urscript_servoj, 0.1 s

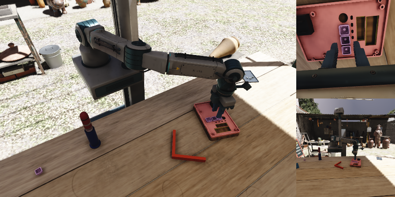R joints -96 85 78 47 -78 85 -18, -266 620 74, 0 0 -100, 35 94 0, 30. Torso joints 505. Base. Camera 272 927 688, -37 -62 -69, -85 53 -2
servoj([-1.6703, 1.4817, 1.3630, 0.8226, -1.3607, 1.4872, -0.3098])
rq_move(185)
set_torso([0.505])
set_base([0.000, 0.000, 0.0000])

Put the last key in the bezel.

servoj([-1.6716, 1.4554, 1.3660, 0.8184, -1.3442, 1.5099, -0.3136])
